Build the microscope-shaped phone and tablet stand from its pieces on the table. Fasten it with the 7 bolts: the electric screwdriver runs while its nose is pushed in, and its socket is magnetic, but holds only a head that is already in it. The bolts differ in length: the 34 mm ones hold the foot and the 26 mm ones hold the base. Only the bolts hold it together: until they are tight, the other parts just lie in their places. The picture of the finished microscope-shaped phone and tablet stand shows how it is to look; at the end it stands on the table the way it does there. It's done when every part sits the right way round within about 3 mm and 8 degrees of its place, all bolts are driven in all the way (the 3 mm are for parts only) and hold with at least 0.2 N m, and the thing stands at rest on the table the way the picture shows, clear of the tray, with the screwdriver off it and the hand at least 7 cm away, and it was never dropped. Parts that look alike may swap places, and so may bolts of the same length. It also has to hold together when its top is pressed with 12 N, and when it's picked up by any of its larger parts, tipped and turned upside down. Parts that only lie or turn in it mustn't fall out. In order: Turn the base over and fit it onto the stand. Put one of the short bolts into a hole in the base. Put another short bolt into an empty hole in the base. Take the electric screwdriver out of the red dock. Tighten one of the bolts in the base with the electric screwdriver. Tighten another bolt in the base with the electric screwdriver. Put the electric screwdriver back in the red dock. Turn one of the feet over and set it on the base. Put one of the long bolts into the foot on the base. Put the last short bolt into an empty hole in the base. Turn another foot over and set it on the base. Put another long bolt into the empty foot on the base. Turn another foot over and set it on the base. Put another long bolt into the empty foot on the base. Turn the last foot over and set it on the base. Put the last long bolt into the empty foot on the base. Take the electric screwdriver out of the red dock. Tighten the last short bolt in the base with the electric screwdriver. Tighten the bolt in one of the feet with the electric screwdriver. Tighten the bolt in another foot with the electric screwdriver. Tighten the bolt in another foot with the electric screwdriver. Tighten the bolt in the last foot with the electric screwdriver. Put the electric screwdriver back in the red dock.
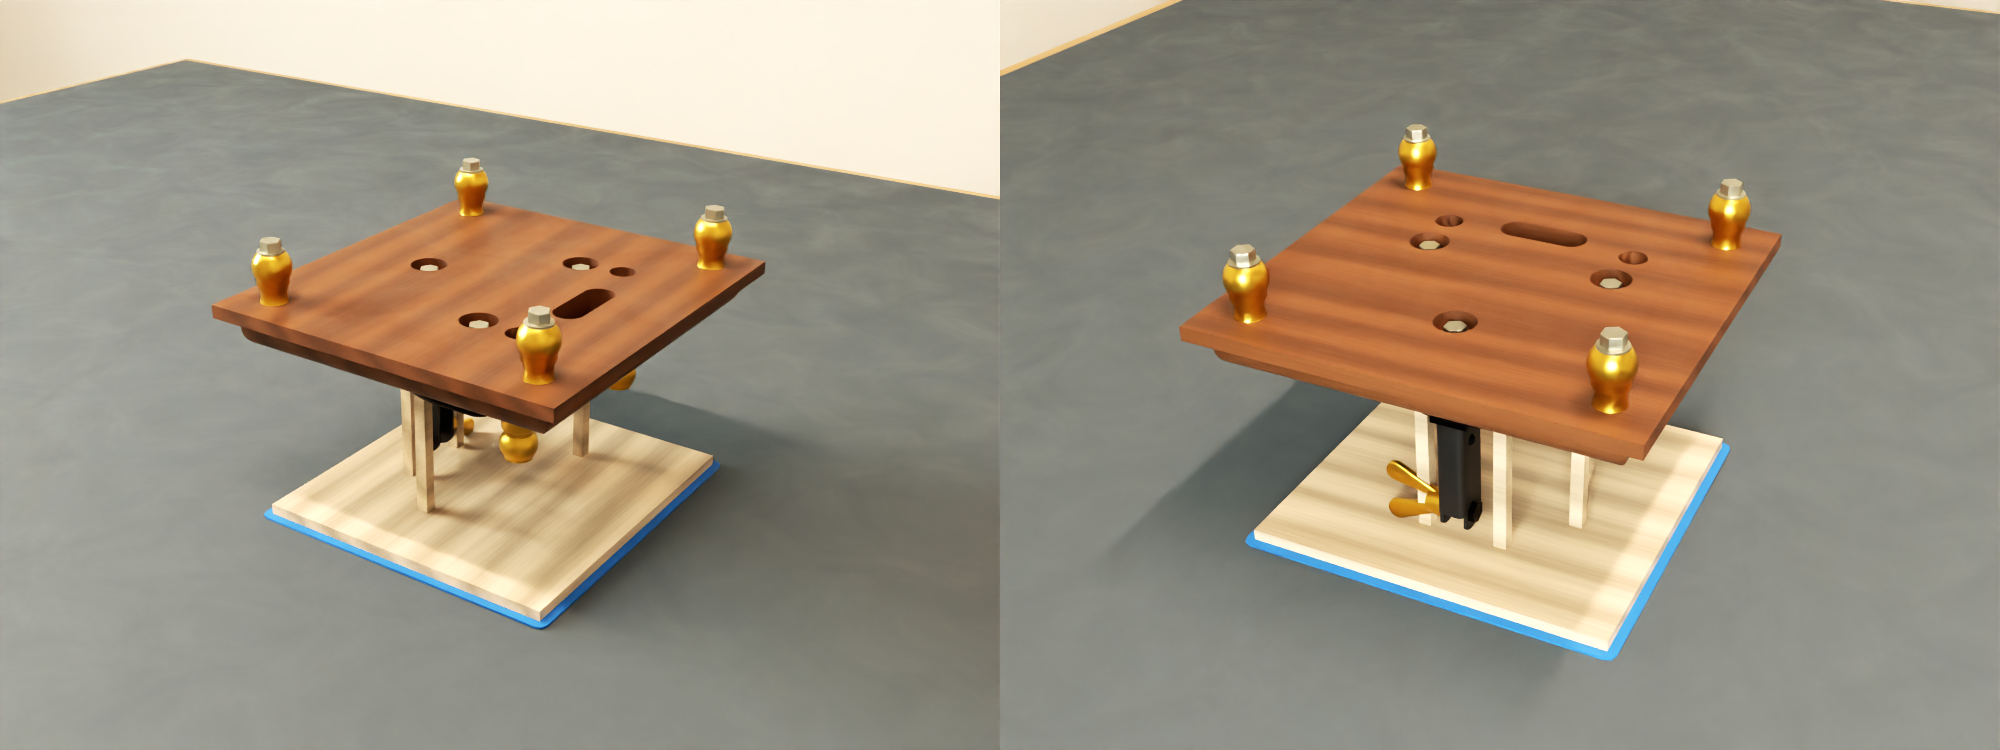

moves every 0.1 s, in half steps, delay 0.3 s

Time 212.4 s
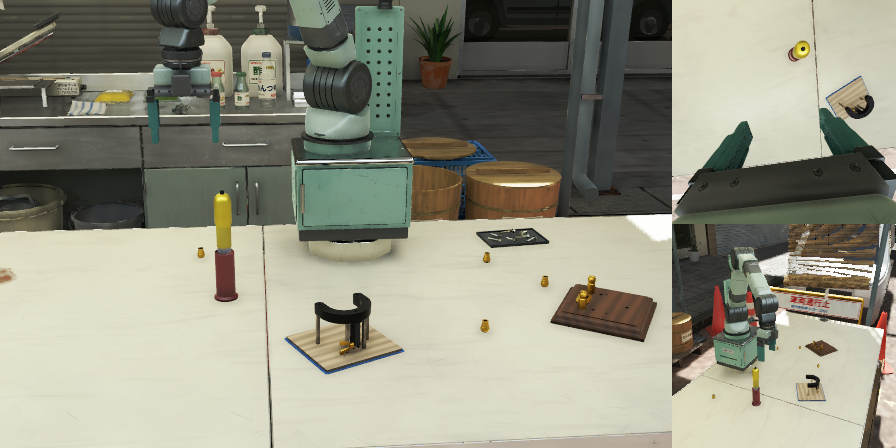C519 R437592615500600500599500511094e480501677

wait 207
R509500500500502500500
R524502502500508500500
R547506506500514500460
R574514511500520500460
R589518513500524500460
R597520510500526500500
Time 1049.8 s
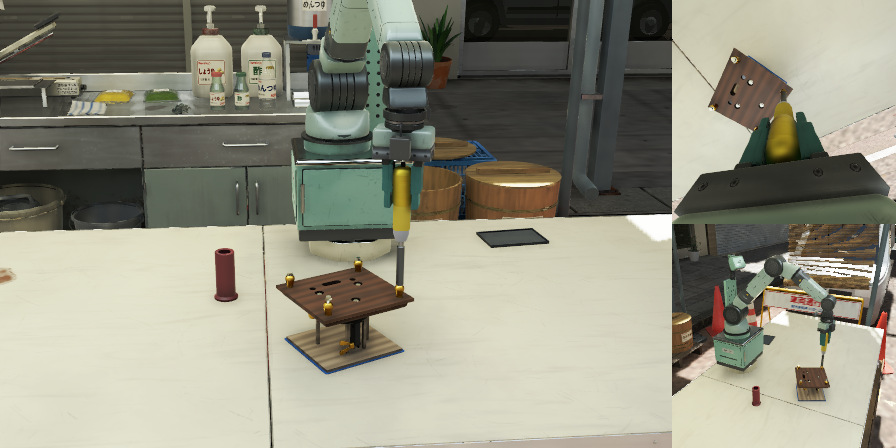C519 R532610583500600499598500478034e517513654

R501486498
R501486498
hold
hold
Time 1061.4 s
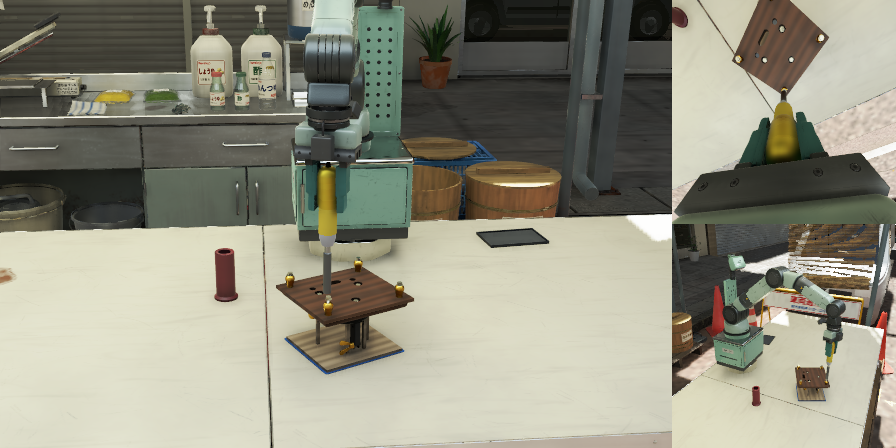C519 R502606564499600499597501478034e505523642

R500504500
hold
R500502500
R500498500
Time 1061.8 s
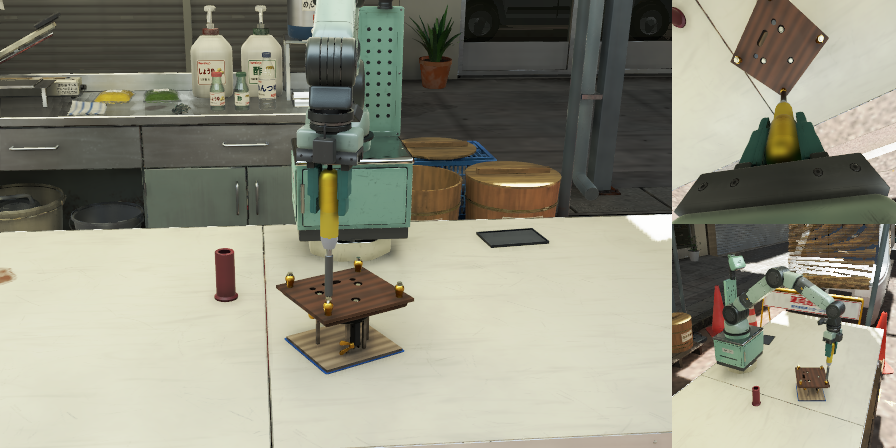C519 R502607564499600499598501478034e505523642

hold
hold
hold
hold
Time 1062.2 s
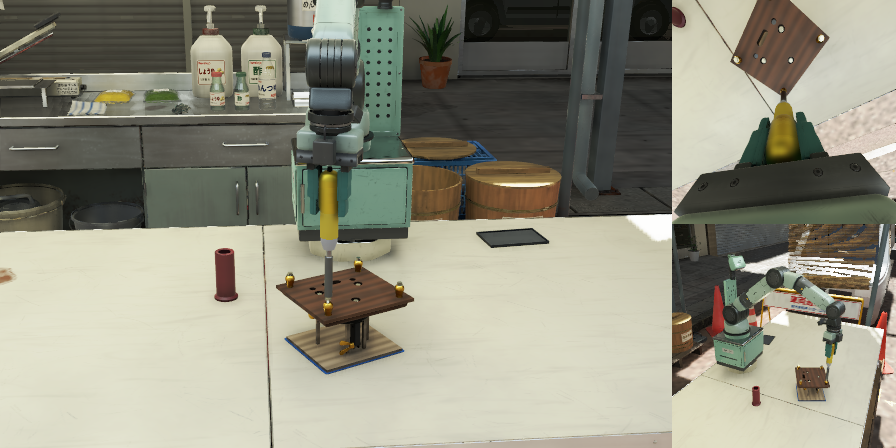C519 R502608564499600499598501478034e505523642

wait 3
R500500500
R500504500
R500510500
hold
hold
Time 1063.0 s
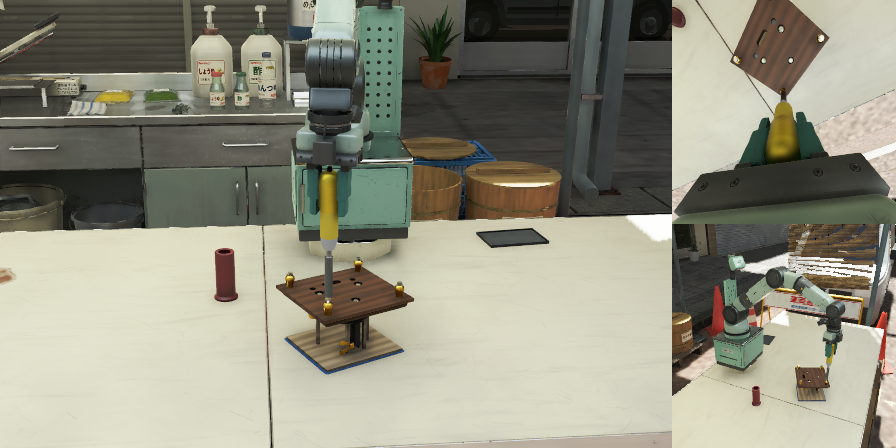C519 R502608564499600499598501478034e505523642

R502508501
hold
hold
hold
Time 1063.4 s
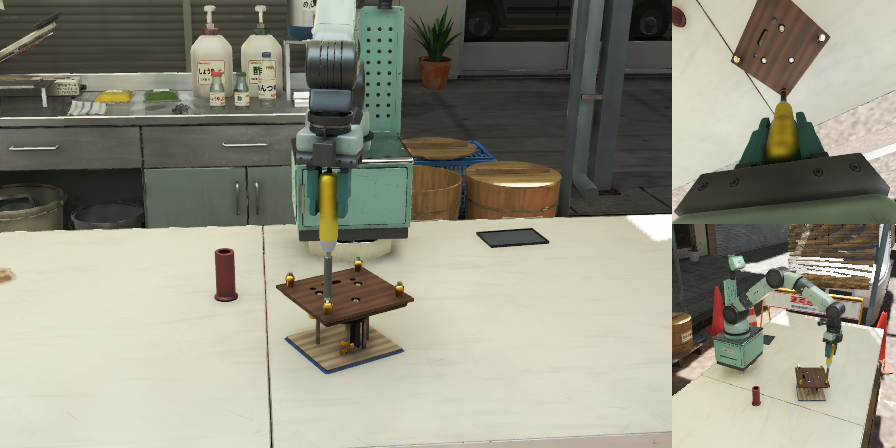C519 R502608564498600499597501478034e505523642

R500504500
R500506500
R500508500
hold
hold
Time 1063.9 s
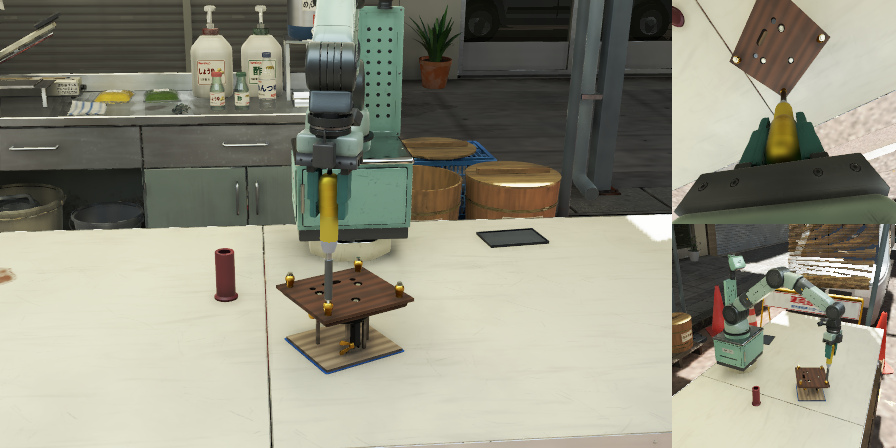C519 R502609564499600499598501478034e505523642

hold
R500508500
hold
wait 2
R499508502
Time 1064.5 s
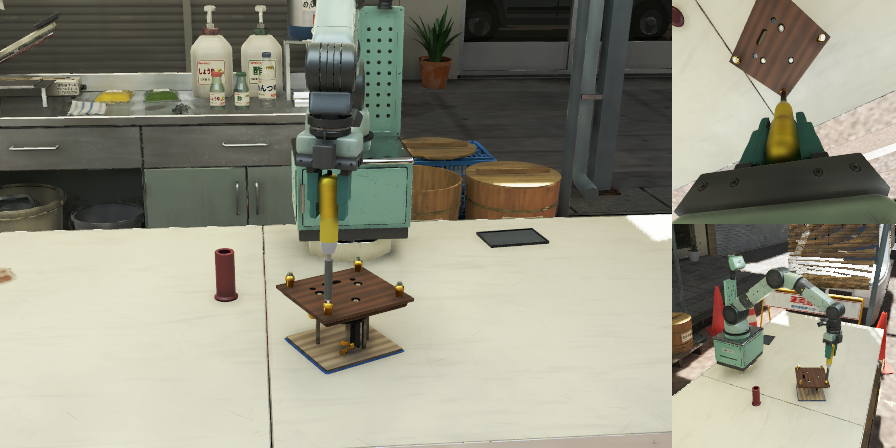C519 R502609564499600499598501478034e505523641

hold
hold
R500508500
hold
